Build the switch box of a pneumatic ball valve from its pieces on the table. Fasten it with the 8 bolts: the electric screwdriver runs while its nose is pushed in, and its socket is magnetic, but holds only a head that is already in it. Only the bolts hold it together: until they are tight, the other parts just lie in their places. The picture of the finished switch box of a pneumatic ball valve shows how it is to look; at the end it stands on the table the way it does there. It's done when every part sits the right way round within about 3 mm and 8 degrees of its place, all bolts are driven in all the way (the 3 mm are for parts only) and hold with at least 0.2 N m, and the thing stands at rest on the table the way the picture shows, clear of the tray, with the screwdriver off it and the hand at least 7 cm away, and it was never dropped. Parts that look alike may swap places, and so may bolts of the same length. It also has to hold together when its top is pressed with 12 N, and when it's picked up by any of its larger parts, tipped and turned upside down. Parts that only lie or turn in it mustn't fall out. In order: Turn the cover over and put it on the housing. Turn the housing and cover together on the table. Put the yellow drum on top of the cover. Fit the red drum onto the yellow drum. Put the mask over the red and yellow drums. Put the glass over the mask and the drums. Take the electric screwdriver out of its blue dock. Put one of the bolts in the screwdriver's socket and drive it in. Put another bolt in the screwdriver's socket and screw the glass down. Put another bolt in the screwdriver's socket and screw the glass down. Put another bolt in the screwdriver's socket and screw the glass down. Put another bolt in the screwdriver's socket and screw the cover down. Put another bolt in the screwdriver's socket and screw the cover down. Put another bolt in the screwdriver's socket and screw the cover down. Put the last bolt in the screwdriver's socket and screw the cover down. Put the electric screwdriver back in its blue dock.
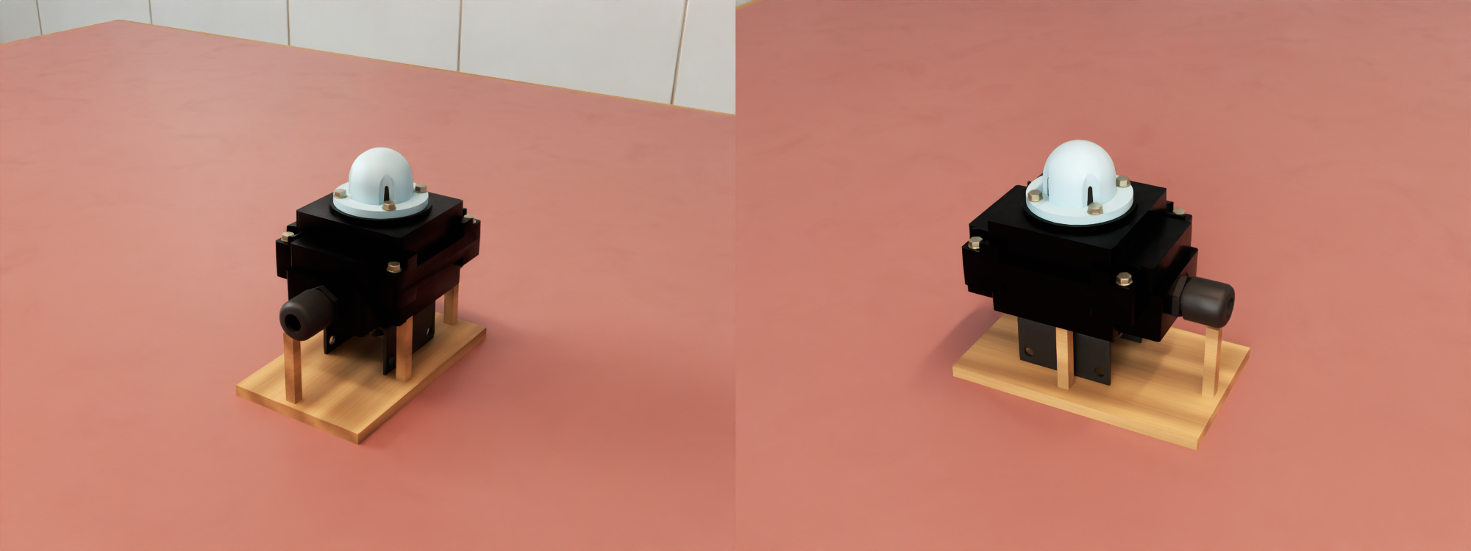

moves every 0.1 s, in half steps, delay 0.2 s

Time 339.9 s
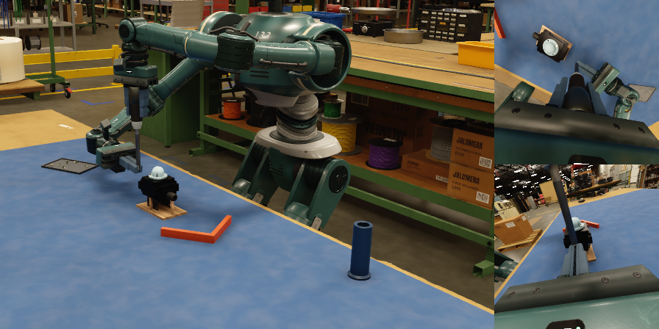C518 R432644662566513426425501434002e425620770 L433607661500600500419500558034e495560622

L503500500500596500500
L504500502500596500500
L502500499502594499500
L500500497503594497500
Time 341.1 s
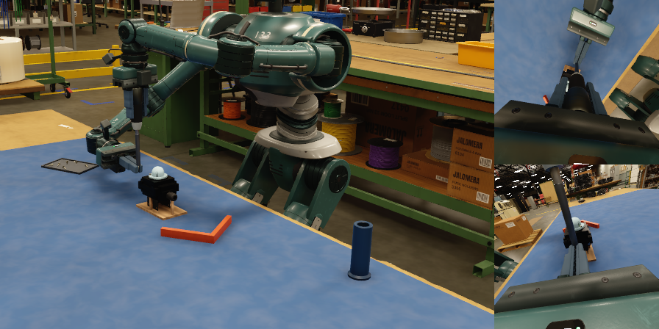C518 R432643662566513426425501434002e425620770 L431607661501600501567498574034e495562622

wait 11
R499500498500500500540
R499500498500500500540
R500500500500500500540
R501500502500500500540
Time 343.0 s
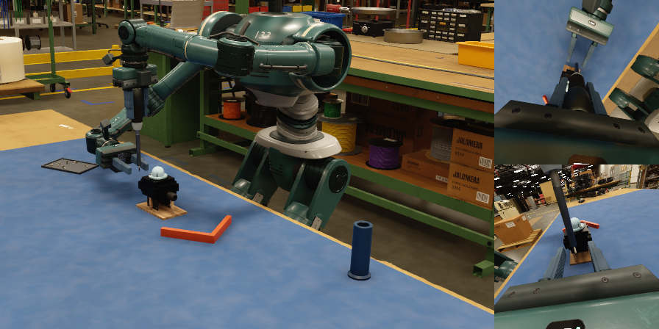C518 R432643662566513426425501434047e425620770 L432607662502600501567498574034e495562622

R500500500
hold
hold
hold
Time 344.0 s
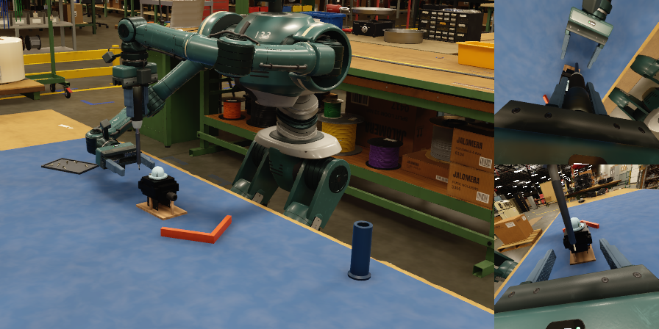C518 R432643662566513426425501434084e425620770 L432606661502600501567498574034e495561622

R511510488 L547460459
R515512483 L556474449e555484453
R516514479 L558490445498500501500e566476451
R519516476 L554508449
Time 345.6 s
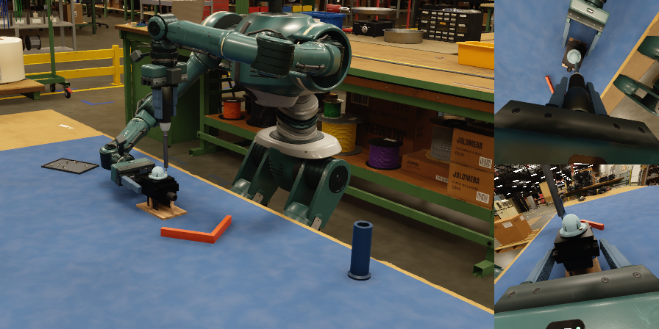C518 R445650647566513426425501434084e430625758 L452603643501600501567499574034e516559605

R500500500500498500460
R500500500500500500490
R500500500500500500490
R500500500500500500490
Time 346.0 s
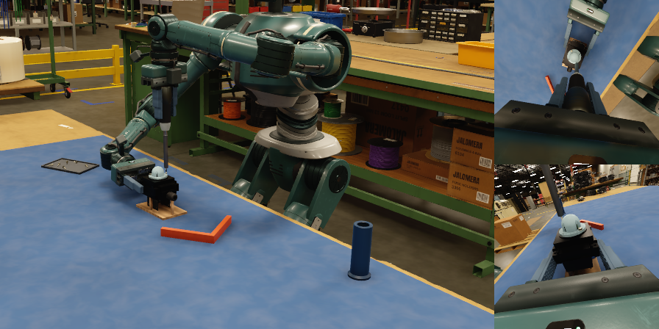C518 R445650647565513425425501434071e430626758 L452603643501600501567499574034e516559605

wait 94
L498502501
L498504501
L498504501
L500502500
hold
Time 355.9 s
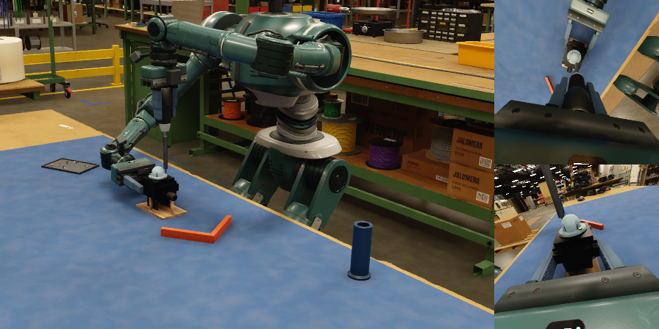C518 R445650647565513425425501434071e430626758 L452604643501600501567499574034e516559605

L501500502
hold
hold
hold
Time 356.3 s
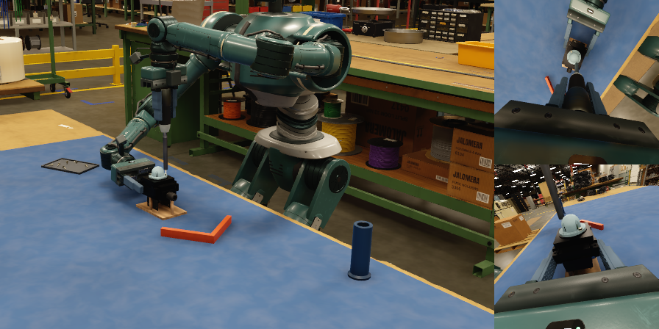C518 R445650647565513425425501434071e430626758 L452604643501600500567499574034e516559605

hold
L502498499
L503498500
hold
L501502502
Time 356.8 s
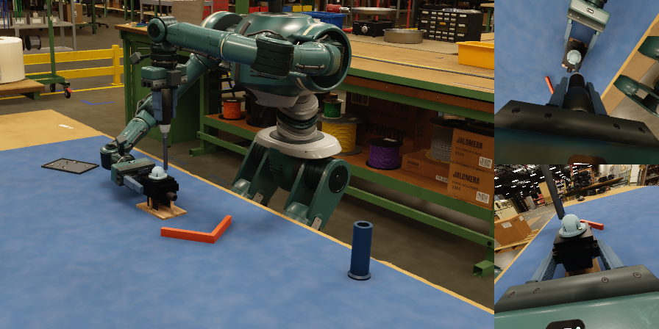C518 R445650647565513425425501434071e430626758 L452604643501600500567499574034e516559605

L500504500
L500506500
L500506500
L501506502
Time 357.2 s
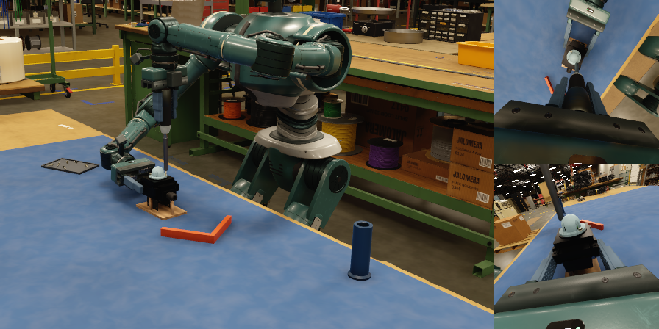C518 R445650647565513425425501434071e430626758 L452605644501600500567499574034e516560605

hold
hold
L500498500502500499500
hold
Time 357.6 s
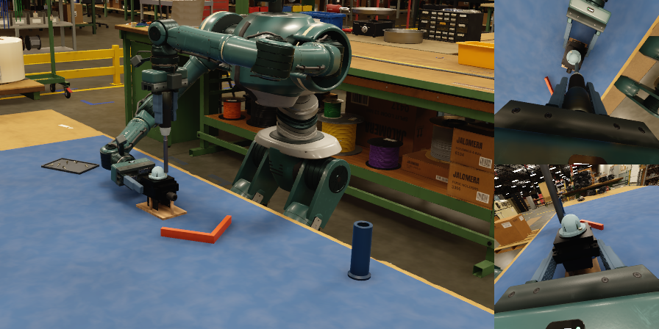C518 R445650647565513425425501434071e430626758 L452606644500600500567500574034e516560605

hold
hold
hold
L501504502
L501510502
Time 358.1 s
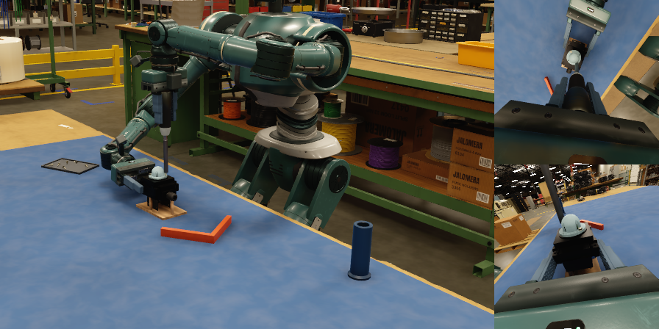C518 R445650647565513425425501434071e430626758 L452606643501600501567499574034e516560605

L501512502
L501514502
hold
hold
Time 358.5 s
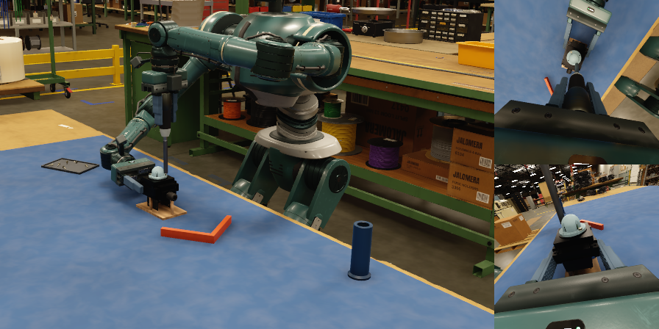C518 R445650647565513425425501434071e430626758 L452607644500600500567500574034e516561605

L503510500
hold
L501512502
L501512502
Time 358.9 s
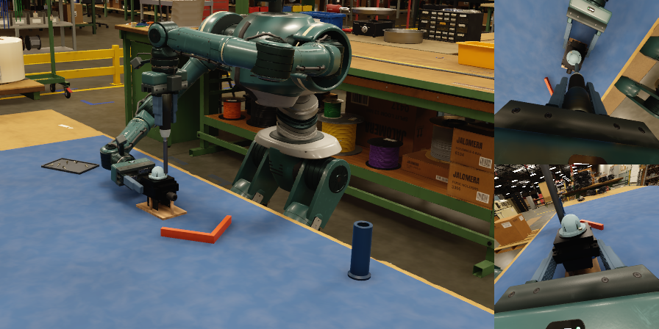C518 R445650647565513425425501434071e430626758 L452607644500600500567500574034e516561605

hold
hold
L502512499
hold
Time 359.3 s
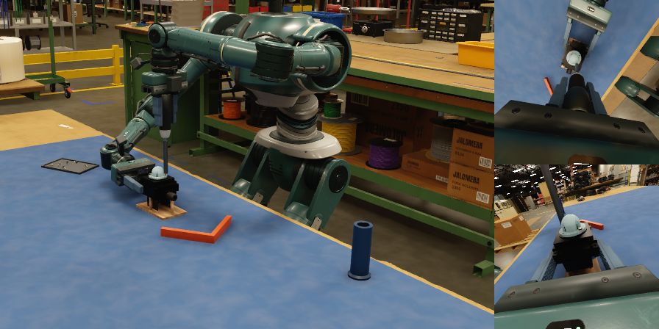C518 R445650647565513425425501434071e430626758 L452608644500600500567500574034e516561605

hold
hold
L501512502
hold
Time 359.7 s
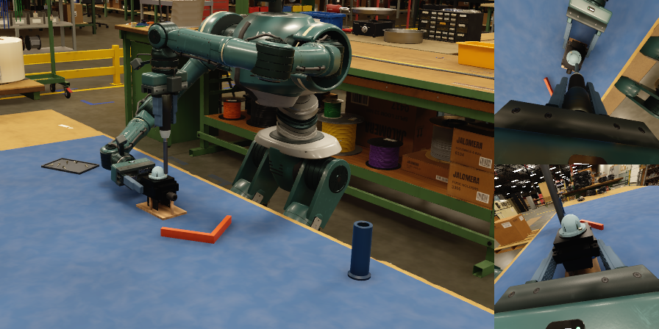C518 R445650647565513425425501434071e430626758 L452608644500600501567499574034e516561605

hold
hold
hold
L502512499
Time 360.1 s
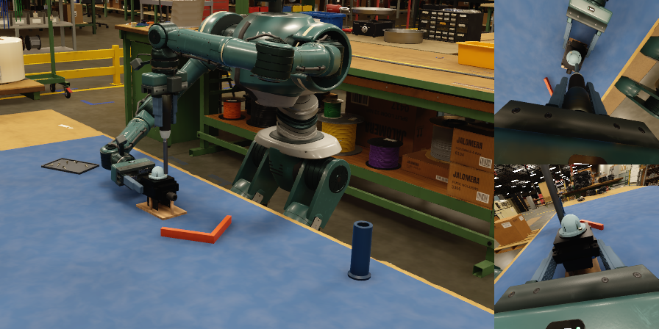C518 R445650647565513425425501434071e430626758 L452608644500600500567500574034e516561605

hold
hold
L501512502
L501512502
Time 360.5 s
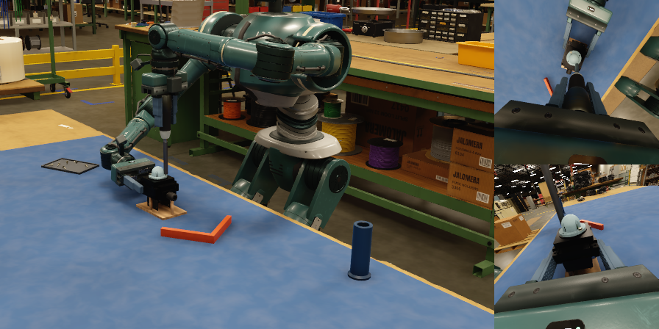C518 R445650647565513425425501434071e430626758 L452608643500600501567499574034e517561605

hold
hold
hold
L501514502
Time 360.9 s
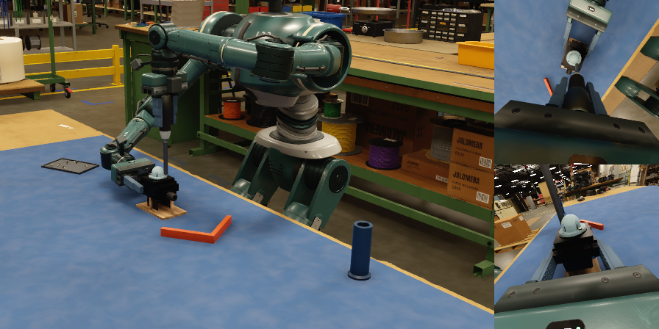C518 R445650647565513425425501434071e430626758 L452608644500600500567499574034e516561605

hold
hold
L502512499
hold
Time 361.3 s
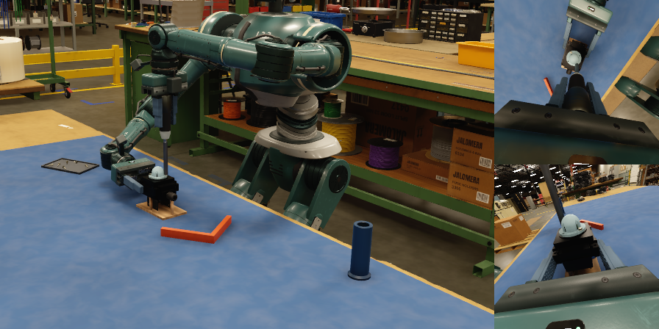C518 R445650647565513425425501434071e430626758 L452608644500600500567500574034e516561605

hold
L501512502
hold
hold
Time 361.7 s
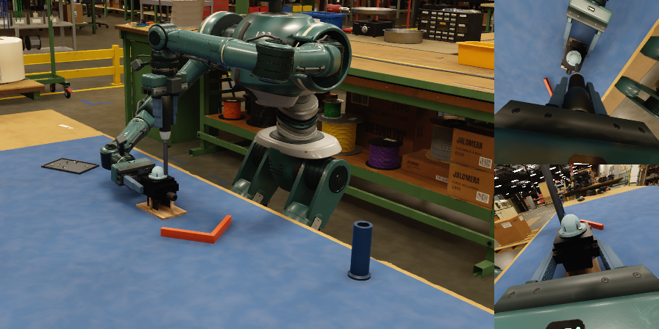C518 R445650647565513425425501434071e430626758 L452608644500600501567499574034e516562605

L503512500
hold
hold
L500514500
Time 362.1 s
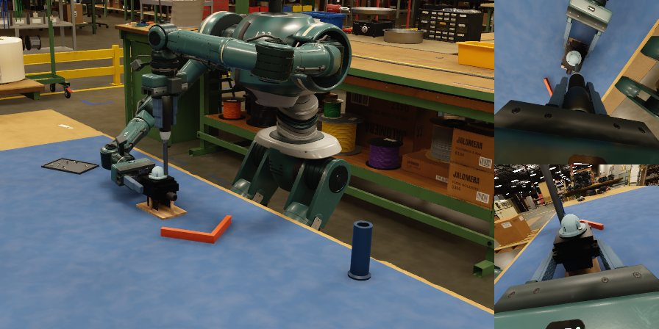C518 R445650647565513425425501434071e430626758 L452609644500600500567500574034e516562605

hold
hold
L503512500
hold
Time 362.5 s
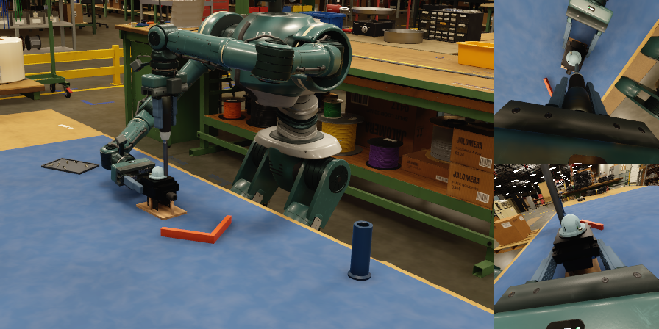C518 R445650647565513425425501434071e430626758 L452609644501600500567499574034e516562605

hold
hold
hold
L501512502
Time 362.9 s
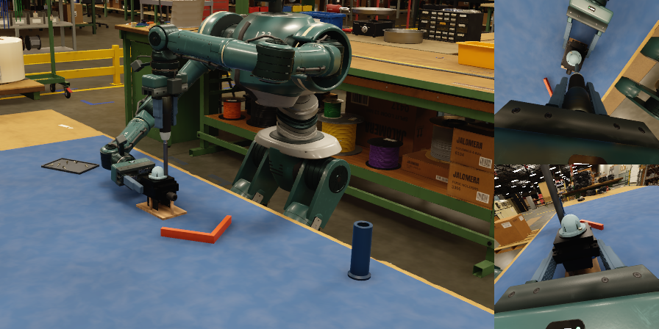C518 R445650647565513425425501434071e430626758 L452609644500600501566499575034e517562604

hold
hold
Le493564501
hold
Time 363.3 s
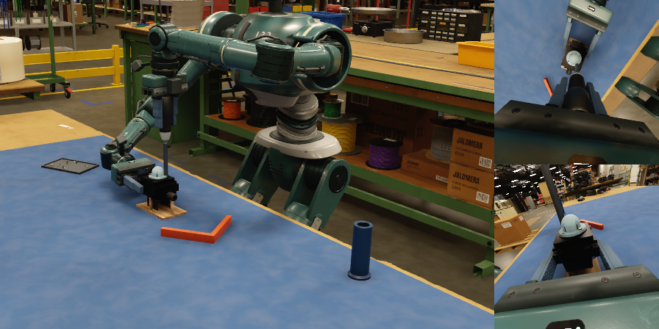C518 R445650647565513425425501434071e430626758 L452609644500600500567500574034e516562605

hold
hold
hold
hold
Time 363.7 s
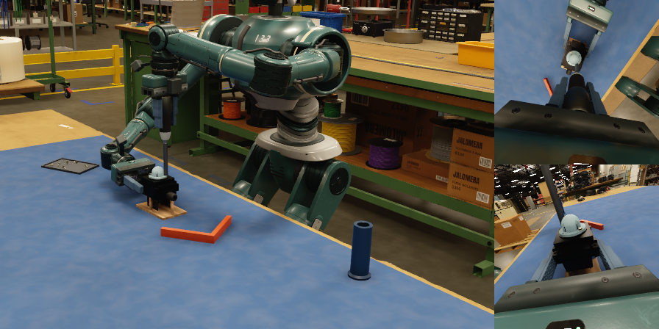C518 R445650647565513425424501434071e429627759 L452609644500600500567500574034e515569605

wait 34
L500510500
L501506502
L501498502
L503486500
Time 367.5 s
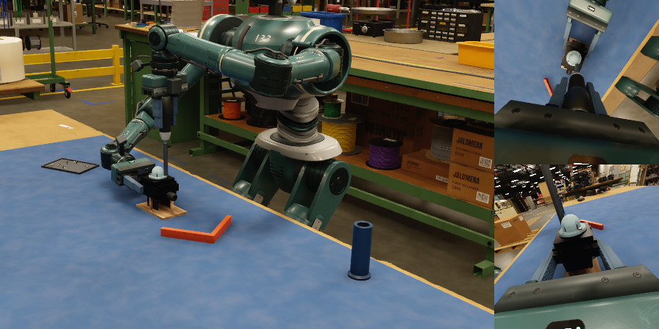C518 R445650647565513425424501434071e430627759 L452609644501600500567499574034e515569605

L501474502e503470500
L501458502
R498500501500500500514 L501454502e501460504
R500500500500500500512 L498466501
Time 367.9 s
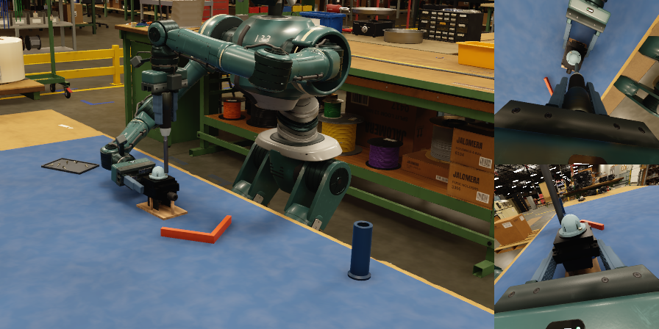C518 R445650647566513426425501434071e430627759 L452605644501600501567499574034e515566605

L497480500e500476503
R500500500
R498500501 L500498500
R498502504
